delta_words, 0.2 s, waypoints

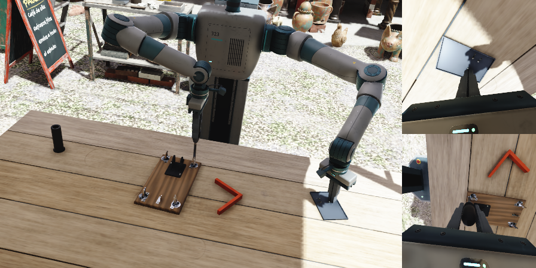R 45 819 1269, 1 100 0, -25 0 -97, 33. L 581 964 1090, 18 97 14, -62 0 79, 2. Base. Camera 982, 4 54 84, 100 -8 0

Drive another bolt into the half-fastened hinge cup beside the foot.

R left 1 down 4 away 1 tipaway 0 close 10 L right 0 tipaway 0 close 2 B500500500
